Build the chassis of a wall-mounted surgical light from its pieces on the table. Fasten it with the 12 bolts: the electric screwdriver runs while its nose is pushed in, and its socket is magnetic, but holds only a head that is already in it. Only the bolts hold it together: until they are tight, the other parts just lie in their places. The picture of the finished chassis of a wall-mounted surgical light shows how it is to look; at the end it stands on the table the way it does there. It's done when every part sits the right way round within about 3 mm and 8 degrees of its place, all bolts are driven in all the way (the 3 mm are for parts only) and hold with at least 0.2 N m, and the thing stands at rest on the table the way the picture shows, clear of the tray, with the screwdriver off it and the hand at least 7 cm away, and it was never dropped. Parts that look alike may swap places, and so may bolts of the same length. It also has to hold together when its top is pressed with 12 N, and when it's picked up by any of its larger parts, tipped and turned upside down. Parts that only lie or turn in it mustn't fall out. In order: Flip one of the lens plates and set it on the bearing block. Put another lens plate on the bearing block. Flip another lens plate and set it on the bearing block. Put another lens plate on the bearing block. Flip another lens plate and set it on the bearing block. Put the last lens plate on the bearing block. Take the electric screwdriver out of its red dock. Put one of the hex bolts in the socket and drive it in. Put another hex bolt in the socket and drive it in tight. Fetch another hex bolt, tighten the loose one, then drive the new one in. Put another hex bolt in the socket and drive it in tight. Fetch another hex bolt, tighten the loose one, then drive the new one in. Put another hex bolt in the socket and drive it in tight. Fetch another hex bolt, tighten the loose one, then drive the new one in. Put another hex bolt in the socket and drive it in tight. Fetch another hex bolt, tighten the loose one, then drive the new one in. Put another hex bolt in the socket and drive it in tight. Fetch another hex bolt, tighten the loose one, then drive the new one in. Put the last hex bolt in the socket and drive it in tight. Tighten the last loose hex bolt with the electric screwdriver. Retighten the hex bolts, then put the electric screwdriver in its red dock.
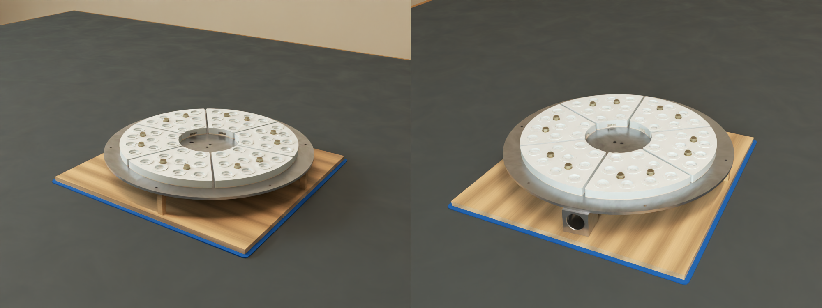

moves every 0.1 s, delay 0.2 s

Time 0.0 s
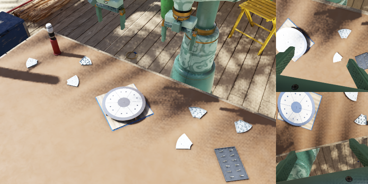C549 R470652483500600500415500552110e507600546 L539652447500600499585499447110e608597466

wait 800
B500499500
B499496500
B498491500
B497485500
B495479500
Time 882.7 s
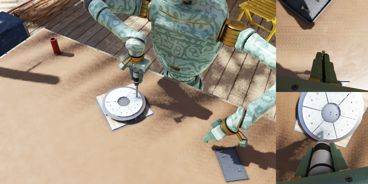C549 R498704448500600500414500551033e451636502 L571731383456589515423472443002e651663417

R499504501 L490496511495515510500e502500502
L491496511494515510500
R500504501 L491496511492515510500
R500505500 L491497511492514511500
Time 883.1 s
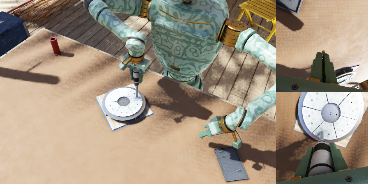C549 R498704448501600500414501551033e451636502 L567730388448583521417457464002e652664417

L490496510492513511500
L490495510491513511500
L490495511491513511500
L491496511491513511500
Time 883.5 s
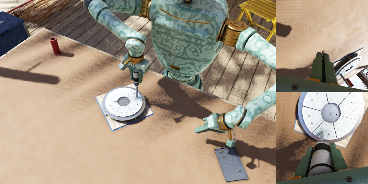C549 R498704448501600500414500551033e451636502 L563728392440577523420441487002e654666419

R500503501 L491496511491513512500
R500500501 L490496511491514512500
R500497501 L490496511491513511500
L490496511491512511500
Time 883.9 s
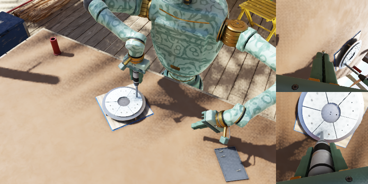C549 R498704448501600500414501551033e451636502 L559727397433570526430429511002e655668420

L491496511490512511500
L491495511489511512500
L491495511489510512500
L491495511489509512500
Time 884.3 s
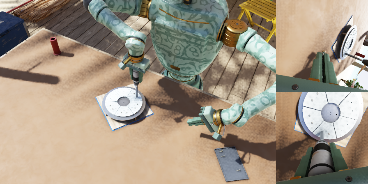C549 R498703448501600500414501551033e451635503 L555725401427562530447422533002e656670420

L491495511488509512500
L491495510488509513500
L491496510488509513500
L491496511488509513500
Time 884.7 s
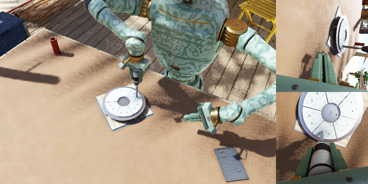C549 R498703448501600500414501551033e451635503 L551723406421553531467421552002e657673421

L491495511488509512500
L491495511488509512500
L491495511487508513500
L491495512487508513500
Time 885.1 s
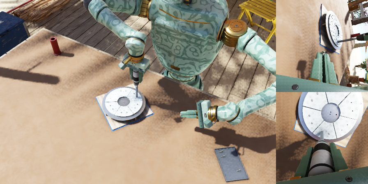C549 R498703448501600500414501551033e451635503 L547721410417544534489427568002e657676421

L491495511487507513500
L491495511487505513500
L491496510486504513500
L491496510486504513500e499508501
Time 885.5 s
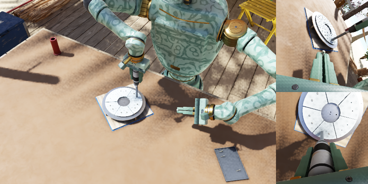C549 R498703448501600500414501551033e451635503 L543719415413534536510441580002e656680422

L491495511486504513500
L491495511486504513500
L492495511486504513500
L492495511486504513500
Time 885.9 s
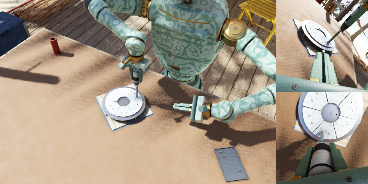C549 R498703448501600500414501551033e451636503 L539717419410524536525462589002e656684423

L492495511487504513500
L493495510488504512500
L494496509490503510500
L496497506493502507500
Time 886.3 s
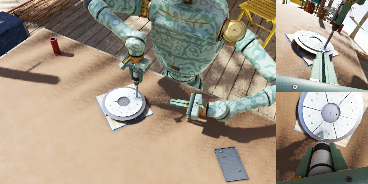C549 R498703448501600500414501551033e451636503 L536715424408514537535486592002e654690424

L497498504495501504500
hold
hold
hold
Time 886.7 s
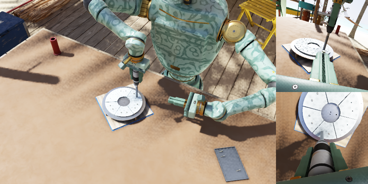C549 R498703448501600500414501551033e451636503 L534713427408508539539500592002e653694425

hold
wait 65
R500502501
R500504501
R500505501
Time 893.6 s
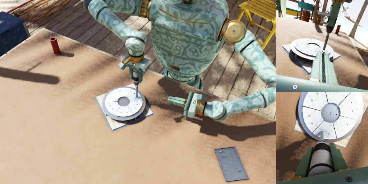C549 R498703448501600500414501551033e451636503 L534713427408508539539501592002e653694425

R500506501
R500506501
hold
hold
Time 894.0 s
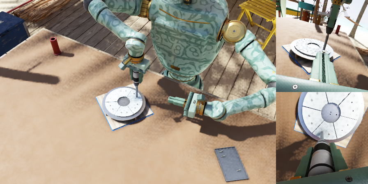C549 R498704448501600499414501551033e451636502 L534713427408508539539501592002e653694425

hold
hold
hold
hold
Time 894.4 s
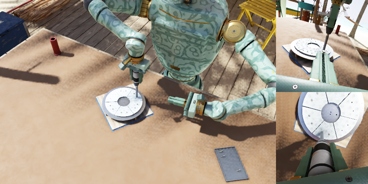C549 R498704448501600499414501551033e451636502 L534713427408508539539501592002e653694425

hold
hold
R500504500
hold
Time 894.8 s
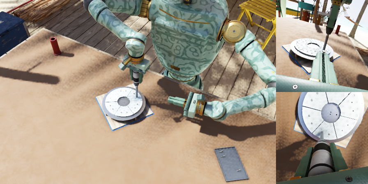C549 R498705448501600499414501551033e451636502 L534713427408508539539501592002e653694425

R500504501
hold
hold
hold
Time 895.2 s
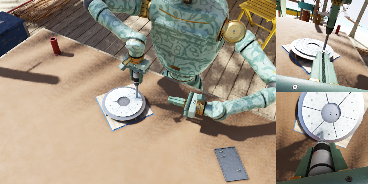C549 R498705448500600499414501551033e451636502 L534713427408508539539501592002e653694425

hold
hold
hold
hold
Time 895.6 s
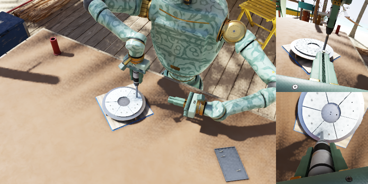C549 R498705448500600499414501551033e451636502 L534713427408508539539501592002e653694425

hold
hold
hold
hold
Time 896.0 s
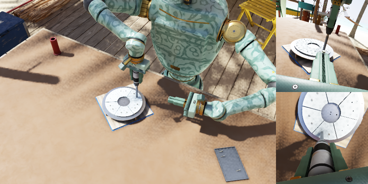C549 R498705448500600499414501551033e451636502 L534713427408508539539501592002e653694425

hold
hold
hold
hold
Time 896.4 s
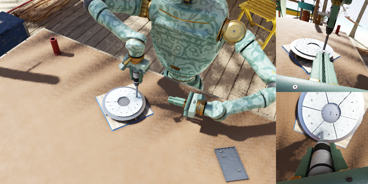C549 R498705448500600499414501551033e451636502 L534713427408508539539501592002e653694425

hold
hold
hold
hold
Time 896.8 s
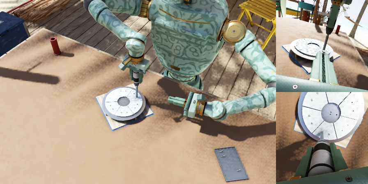C549 R498705448500600499414501551033e451636502 L534713427408508539539501592002e653694425

hold
hold
hold
hold
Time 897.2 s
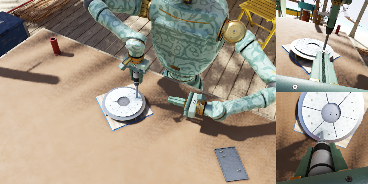C549 R498705448500600499414501551033e451636502 L534713427408508539539501592002e653694425

hold
hold
hold
hold
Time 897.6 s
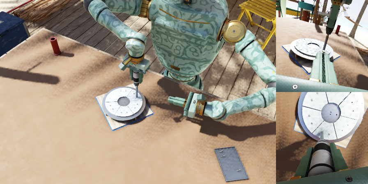C549 R498705448500600499414501551033e451636502 L534713427408508539539501592002e653694425

hold
hold
hold
hold
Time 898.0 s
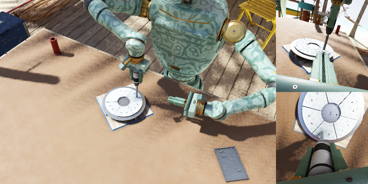C549 R498705448500600499414501551033e451636502 L534713427408508539539501592002e653694425

hold
hold
hold
hold
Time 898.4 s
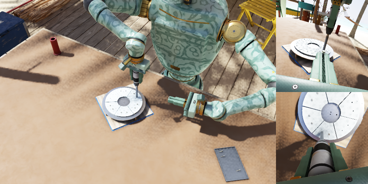C549 R498705448500600499414501551033e451636502 L534713427408508539539501592002e653694425

hold
hold
hold
hold
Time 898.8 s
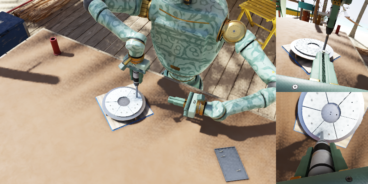C549 R498705448500600499414501551033e451636502 L534713427408508539539501592002e653694425

hold
hold
hold
hold
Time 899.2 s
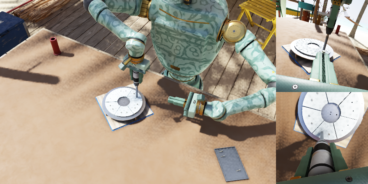C549 R498705448500600499414501551033e451636502 L534713427408508539539501592002e653694425

hold
hold
hold
hold
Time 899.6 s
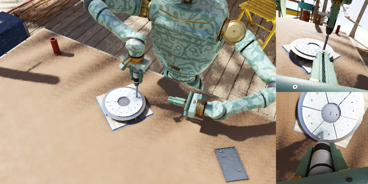C549 R498705448500600499414501551033e451636502 L534713427408508539539501592002e653694425

hold
hold
hold
hold
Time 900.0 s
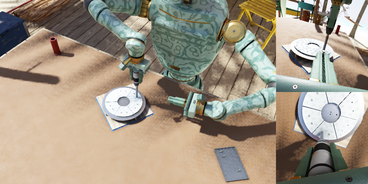C549 R498705448500600499414501551033e451636502 L534713427408508539539501592002e653694425

hold
hold
hold
hold
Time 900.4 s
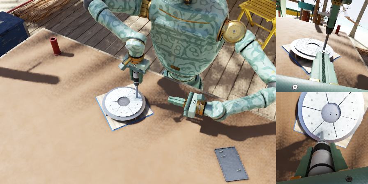C549 R498705448500600499414501551033e451636502 L534713427408508539539501592002e653694425

hold
hold
hold
hold
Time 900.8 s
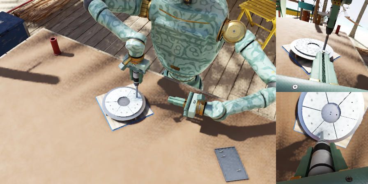C549 R498705448500600499414501551033e451636502 L534713427408508539539501592002e653694425

hold
hold
hold
hold
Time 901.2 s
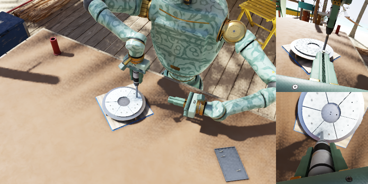C549 R498705448500600499414501551033e451636502 L534713427408508539539501592002e653694425

hold
hold
hold
hold
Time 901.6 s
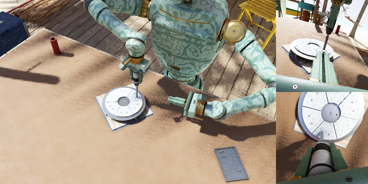C549 R498705448500600499414501551033e451636502 L534713427408508539539501592002e653694425

hold
hold
hold
hold
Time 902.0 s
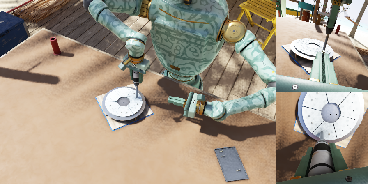C549 R498705448500600499414501551033e451636502 L534713427408508539539501592002e653694425

hold
hold
hold
hold
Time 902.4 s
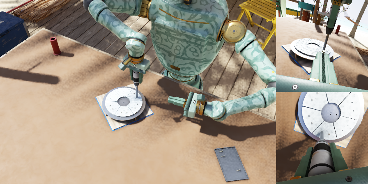C549 R498705448500600499414501551033e451636502 L534713427408508539539501592002e653694425

hold
hold
hold
R500502501
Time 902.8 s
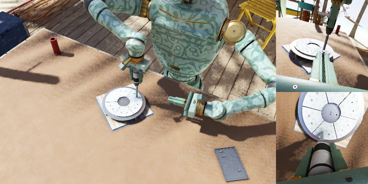C549 R498705448500600499414501551033e451636502 L534713427408508539539501592002e653694425

R500499501
R500496501
R500494501
R500492501
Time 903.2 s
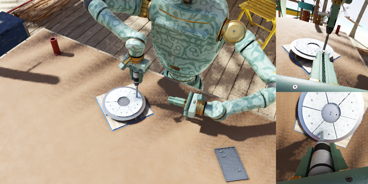C549 R498704448500600499414501551033e451636502 L534713427408508539539501592002e653694425

R500489501
R498490503
R495494508
R492497512
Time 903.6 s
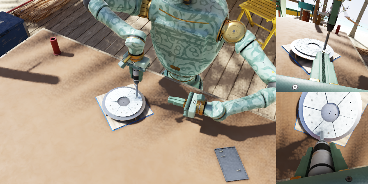C549 R498701448501600500414501551033e451634503 L534713427408508539539501592002e653694425

R492499513
R494501510
R497503505
R499504502
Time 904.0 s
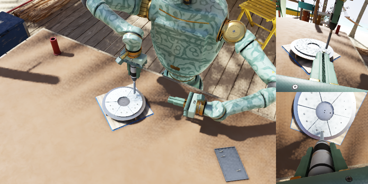C549 R495700452501600500414501551033e448634507 L534713427408508539539501592002e653694425

R500503501
R500503501
R500503501
R500502500
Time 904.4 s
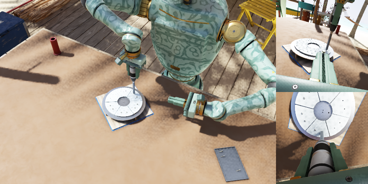C549 R494702453501600500414501551033e447635508 L534713427408508539539501592002e653694425

R500503500
R500504500
hold
hold
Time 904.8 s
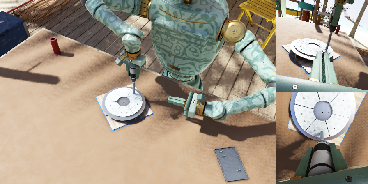C549 R494703453501600500414501551033e447635508 L534713427408508539539501592002e653694425

R500503501
hold
R500502501
hold
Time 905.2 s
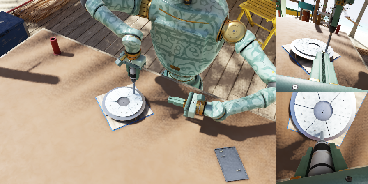C549 R494704453501600500414501551033e447636508 L534713427408508539539501592002e653694425

R500503501
hold
R500503501
R500503501
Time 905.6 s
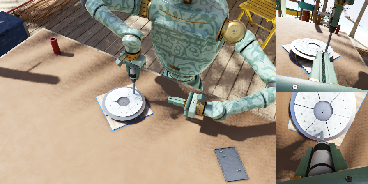C549 R494704453501600500414501551033e447636508 L534713427408508539539501592002e653694425

R500504500
hold
R500504500
R500504501
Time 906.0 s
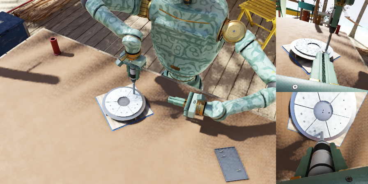C549 R494704453501600500414501551033e447636508 L534713427408508539539501592002e653694425

R500504501
R500505501
hold
hold
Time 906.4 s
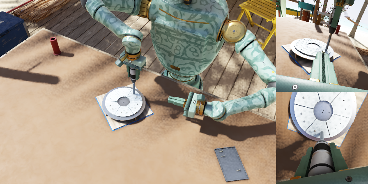C549 R494704453501600500414501551033e447636507 L534713427408508539539501592002e653694425

hold
hold
hold
hold
